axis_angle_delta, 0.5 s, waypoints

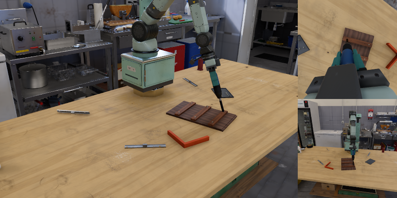R 443 59 167, 35 7 -93, 60 -79 16, 35. Camera 1220 -1065 647, -69 60 -40, 66 75 0

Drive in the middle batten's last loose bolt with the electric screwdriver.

position: -0.1 0.1 2.5; rotation: -0.22 0.97 -0.03 8.9; gripper: 2.6
